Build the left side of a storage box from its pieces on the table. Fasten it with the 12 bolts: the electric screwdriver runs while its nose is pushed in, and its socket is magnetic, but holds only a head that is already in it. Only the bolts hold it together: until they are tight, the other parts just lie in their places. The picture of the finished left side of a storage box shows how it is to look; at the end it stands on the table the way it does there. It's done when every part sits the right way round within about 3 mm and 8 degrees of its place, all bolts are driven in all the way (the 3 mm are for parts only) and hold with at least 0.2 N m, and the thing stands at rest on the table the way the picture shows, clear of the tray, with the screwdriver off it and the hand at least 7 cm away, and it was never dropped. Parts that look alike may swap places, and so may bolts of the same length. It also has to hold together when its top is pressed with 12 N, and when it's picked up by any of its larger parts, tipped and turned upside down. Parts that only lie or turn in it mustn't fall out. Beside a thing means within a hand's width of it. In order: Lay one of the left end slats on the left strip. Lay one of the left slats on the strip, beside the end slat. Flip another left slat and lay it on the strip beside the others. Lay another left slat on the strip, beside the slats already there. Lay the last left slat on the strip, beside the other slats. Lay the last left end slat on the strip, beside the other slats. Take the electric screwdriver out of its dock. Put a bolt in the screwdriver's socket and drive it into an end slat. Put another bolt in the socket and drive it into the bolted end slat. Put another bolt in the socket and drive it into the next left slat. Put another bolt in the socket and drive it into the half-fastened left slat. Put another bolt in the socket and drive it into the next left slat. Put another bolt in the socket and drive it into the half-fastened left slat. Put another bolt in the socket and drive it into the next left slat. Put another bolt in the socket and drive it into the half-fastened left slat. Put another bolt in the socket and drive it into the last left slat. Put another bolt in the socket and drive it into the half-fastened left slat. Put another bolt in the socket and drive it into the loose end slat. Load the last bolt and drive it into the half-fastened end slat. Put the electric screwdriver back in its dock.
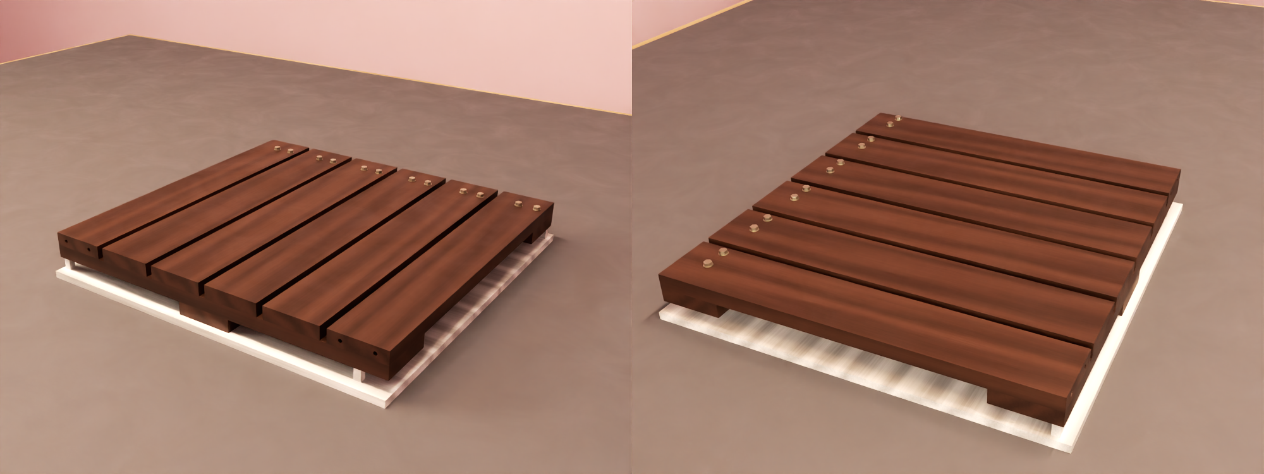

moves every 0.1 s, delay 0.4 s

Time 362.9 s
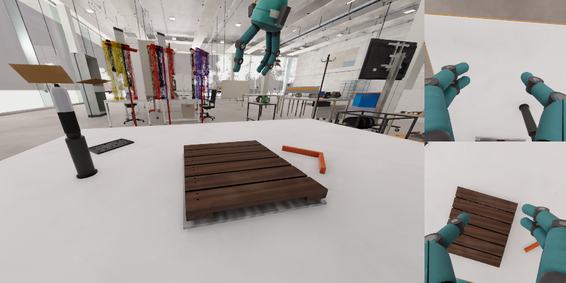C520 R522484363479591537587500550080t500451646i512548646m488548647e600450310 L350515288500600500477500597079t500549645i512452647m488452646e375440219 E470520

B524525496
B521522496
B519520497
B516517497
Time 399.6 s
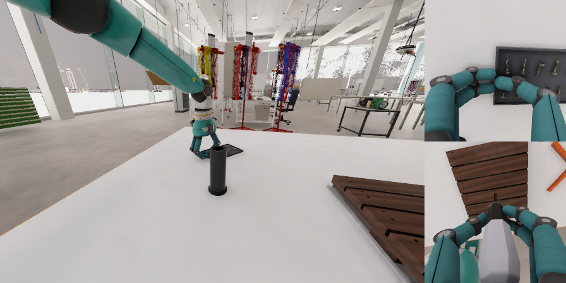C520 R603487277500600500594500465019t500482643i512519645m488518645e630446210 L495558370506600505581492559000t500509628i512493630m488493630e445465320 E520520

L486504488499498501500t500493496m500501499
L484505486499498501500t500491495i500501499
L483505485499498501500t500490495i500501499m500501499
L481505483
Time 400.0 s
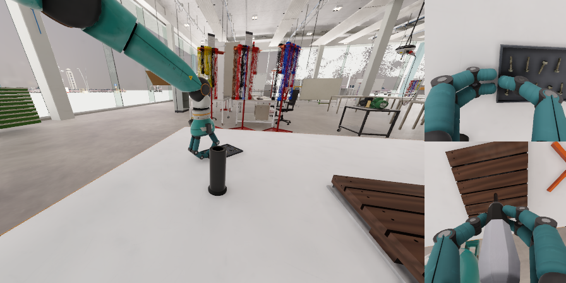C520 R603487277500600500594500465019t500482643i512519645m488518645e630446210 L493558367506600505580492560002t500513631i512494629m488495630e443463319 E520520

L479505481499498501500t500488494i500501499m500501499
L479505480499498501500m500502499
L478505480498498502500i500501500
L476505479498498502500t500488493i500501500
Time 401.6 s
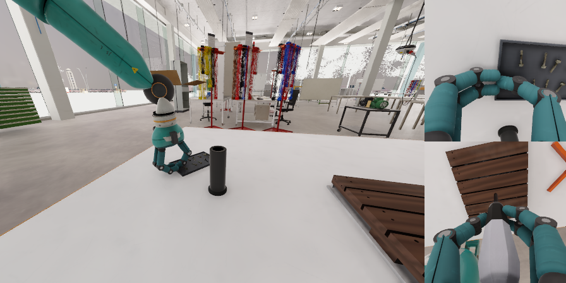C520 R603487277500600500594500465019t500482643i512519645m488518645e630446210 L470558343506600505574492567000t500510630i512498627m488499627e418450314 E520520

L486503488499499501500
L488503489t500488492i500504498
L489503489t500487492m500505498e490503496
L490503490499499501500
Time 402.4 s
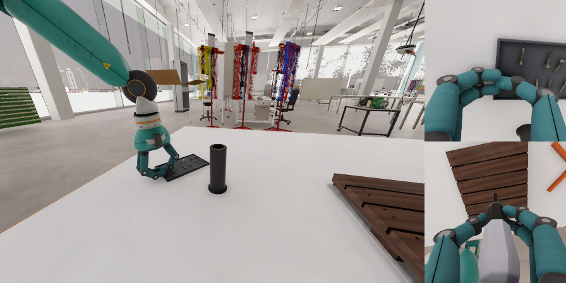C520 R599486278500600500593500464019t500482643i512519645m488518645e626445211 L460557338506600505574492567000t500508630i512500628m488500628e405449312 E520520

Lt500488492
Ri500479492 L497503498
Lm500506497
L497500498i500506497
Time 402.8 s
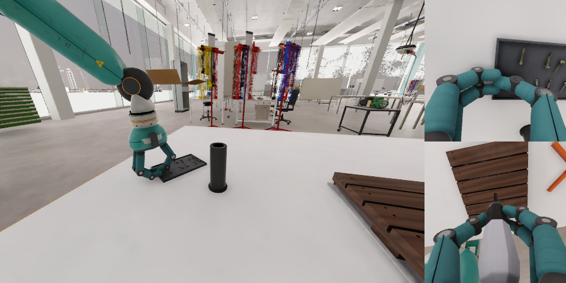C520 R599485278500600500593500464019t500482643i512519645m488518645e626445211 L458556336506600506573492568000t500506630i512499628m488500629e403449311 E520520

hold
hold
Lt500488492
L498503499
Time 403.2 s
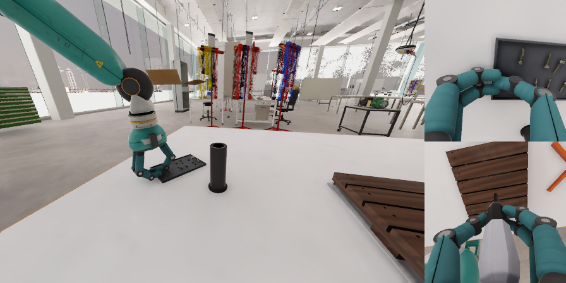C520 R599485278500600500593500464019t500482643i512519646m488518645e626445211 L458556336506600505573492568000t500505629i512499628m488500628e402449312 E520520

Lm500506496
L497500499
hold
L498503499t500490493i500504497m500504497
L499502499t500494496i500501499m500501499
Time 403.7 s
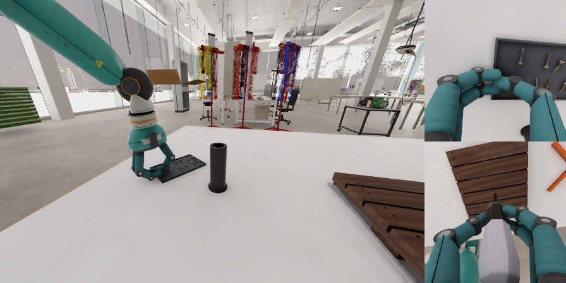C520 R599485278500600500593500464019t500482643i512519646m488518645e626445211 L458556336506600505573492568000t500505630i512500629m488500629e402449311 E520520

L499499499t500506500i500490502m500490502
L499495499t500509500i500488502m500487502
L502488500m500489502
L505481501
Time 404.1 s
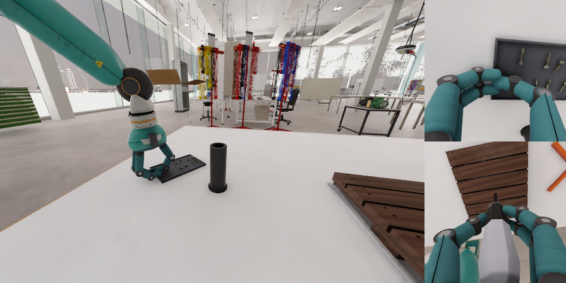C520 R599485278500600500593500464019t500482643i512519646m488518645e626445211 L458556336506600505573492568000t500505630i512499629m488500629e402449311 E520520

L508475501
L512471502
L514471503
L513473503e506487499
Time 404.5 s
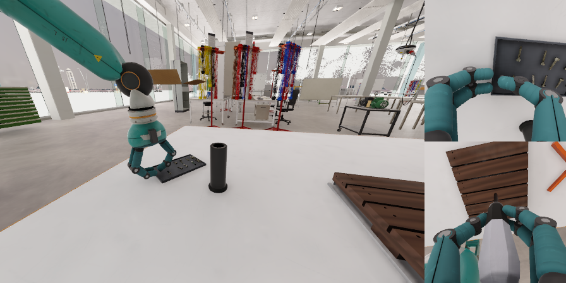C520 R599485278500600500593500464019t500482643i512519646m488518645e626445211 L459553336505600505573493568007t500513630i512489630m488488631e402448311 E520520

L510479503
L507487502
L503494501
Ri500479491
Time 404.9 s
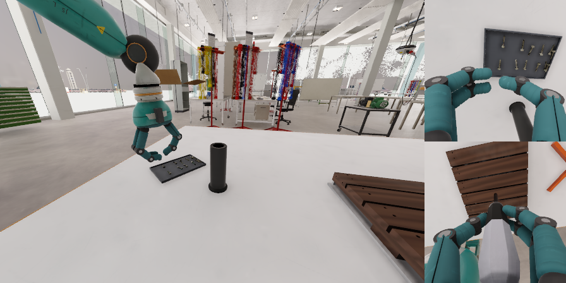C520 R599485278500600500593500464019t500482643i512519646m488518645e626445211 L463541337505600505573493568009t500514629i512487631m488487631e401443309 E520520

hold
hold
hold
hold
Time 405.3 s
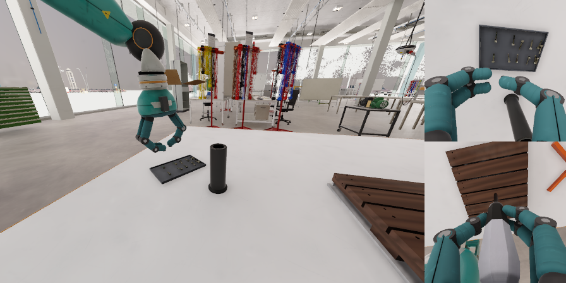C520 R599486278500600500593500464019t500482643i512519646m488518645e626445211 L466536338505600505573493568009t500514629i512487631m488487631e403441309 E520520

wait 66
L500498500
L500495499
L500491499
L500488499
L500489500
L500492500
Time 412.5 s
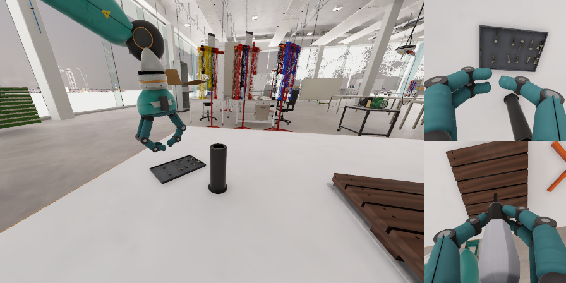C520 R599486278500600500593500464019t500482643i512519646m488518645e626445211 L466536338505600505573493568009t500514629i512487631m488487631e403441309 E520520

L500496500
L500498500
hold
hold
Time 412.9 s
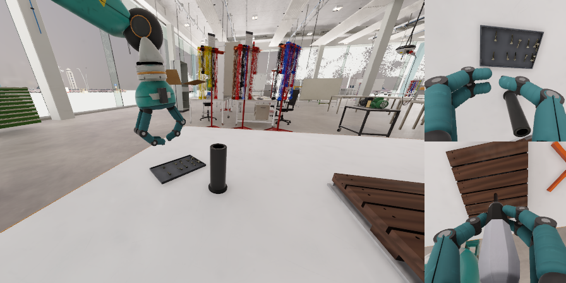C520 R599486278500600500593500464019t500482643i512519646m488518645e626445211 L466531337505600505573493568009t500514629i512487631m488487631e402439308 E520520

hold
hold
hold
B498501498
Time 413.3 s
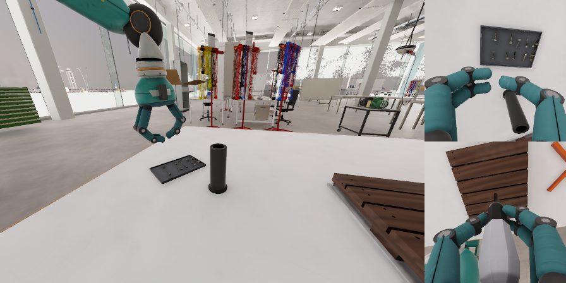C520 R599486278500600500593500464019t500482643i512519646m488518645e626445211 L466530337505600505573493568009t500514629i512487631m488487631e401439307 E520520

B491507490
B482516478
B474524468
B471527464
B473525467
B480518476
B490509488
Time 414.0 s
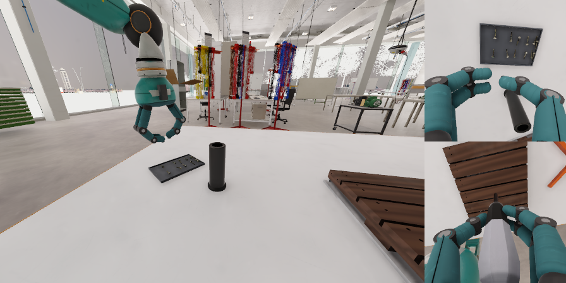C520 R602486276500600500593500464019t500482643i512519646m488518645e627445208 L468530336505600505573493568009t500514629i512487631m488487631e403438306 E520520

hold
hold
hold
hold
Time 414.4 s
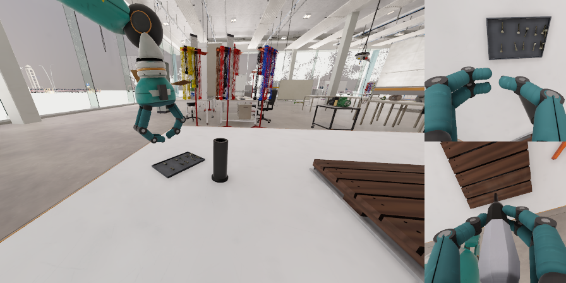C520 R604488279501600500593500464019t500482643i512519646m488518645e631447212 L471532339505600505573492568009t500514629i512487631m488487631e407441309 E520520

hold
L499500500
hold
hold
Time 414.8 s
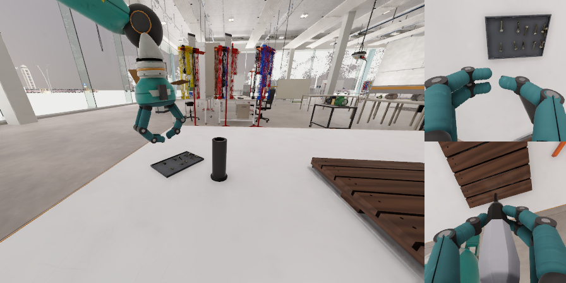C520 R605488281500600500594500465019t500482643i512519646m488518645e631447213 L471532339505600505572493569009t500514629i512487631m488487631e406441309 E520520

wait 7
E492500
E468500
E438500
E416500
E415500
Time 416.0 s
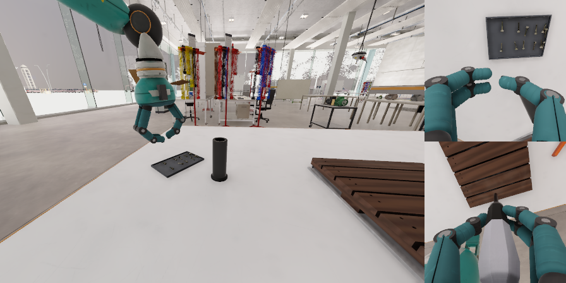C520 R604488281500600500594500465019t500482643i512519646m488518645e632447213 L471532339505600505572493569009t500514629i512487631m488487631e406441309 E520520

E436500
hold
hold
hold
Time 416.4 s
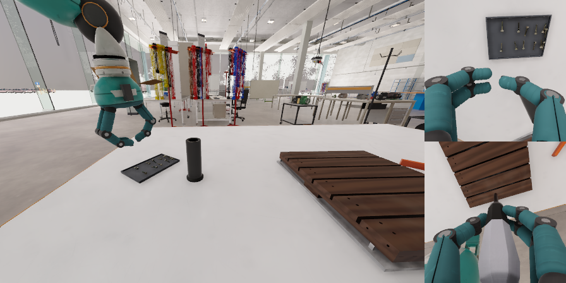C520 R595486293500600500598500480019t500482643i512519646m488518645e632445231 L453530330504600506561493579009t500514629i512487631m488487631e394439290 E508520

Rm500480492
hold
hold
hold
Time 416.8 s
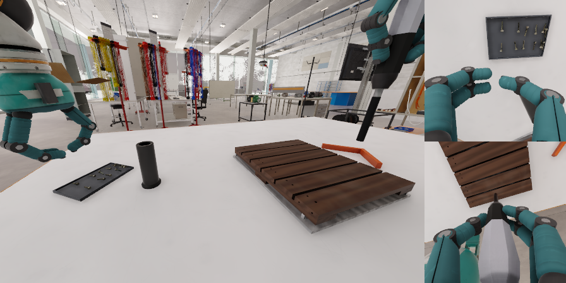C520 R573487316500600500600500506019t500482643i512519646m488518645e626446265 L428531315503600507538493592009t500514629i512487631m488487631e381440261 E496520

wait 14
Ri500478491
hold
hold
hold
hold
hold
hold
L500501502500503500500
L499502504500508501500
L497504508500518502500
L495506512500528503500m500501500
L493509517500536504500
L492511520500542505500t500499500i500501500e509507515
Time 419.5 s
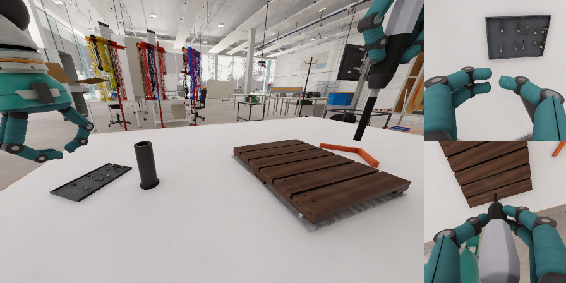C520 R573487316500600500600500507019t500482643i512518646m488518645e625446266 L427531314503600507539493592009t500514629i512487631m488487631e381440260 E496520

L492512522499546505500
L492512522499548505500
L491514521498547505500
L490512522498547505500e511511515
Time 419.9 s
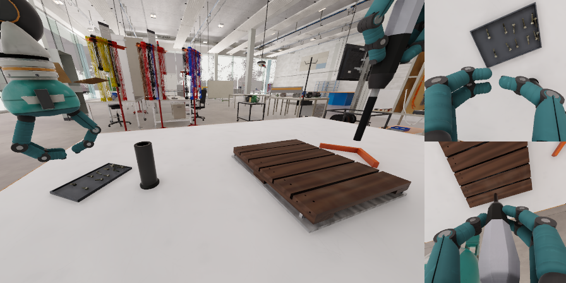C520 R573487316500600500600500507019t500482643i512518646m488518645e625446266 L425534319501600506571495570009t500514629i512487631m488488631e382442263 E496520

L490513521497547505500
L492512521497548505500m500501500
L492510519497544504500
L493509517497539504500
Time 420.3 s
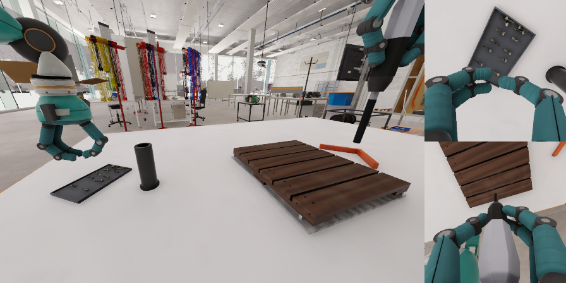C520 R572487312500600500600500506019t500482643i512518646m488518645e624446262 L420540327497600504600503507008t500513629i512488631m488488631e385448268 E496520

L495507513498530503500
L497505509498521502500
L498503504499511501500
L499501501500504500500
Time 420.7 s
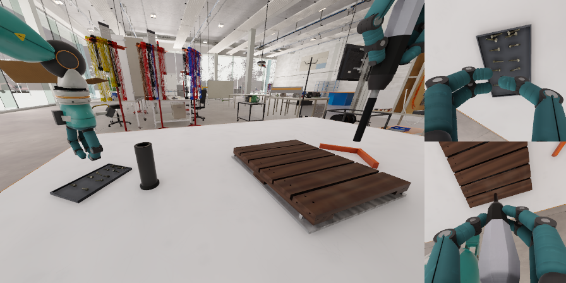C520 R573487316500600500600500507019t500482643i512518646m488518645e625446266 L417545337492600503582508443007t500513630i512488631m488489631e391454276 E496520

hold
hold
hold
hold
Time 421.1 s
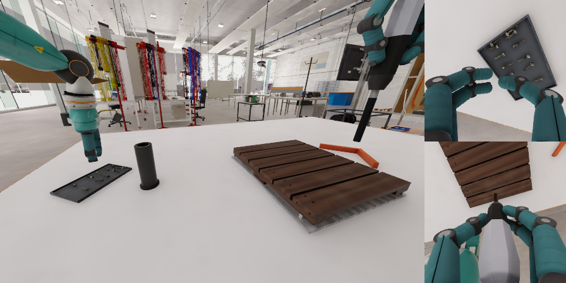C520 R573487316500600500600500507019t500482643i512518646m488518645e625446266 L415547342490599502558508419007t500513630i512488631m488489631e394457278 E496520

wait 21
L501502500
L501504501500501500500
L502508502500502500500
L503511503500503500500e505504505
L504514503499504499500
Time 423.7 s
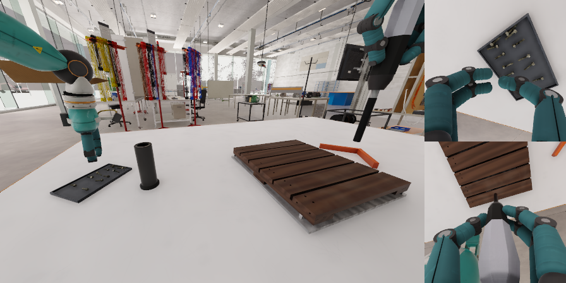C520 R573487316500600500600500507019t500482643i512518646m488518645e625446266 L415547342490599503558508419007t500513630i512488631m488489631e393457278 E496520

L504515502499504499500
L502513502500503500500
L501513501
L500510500
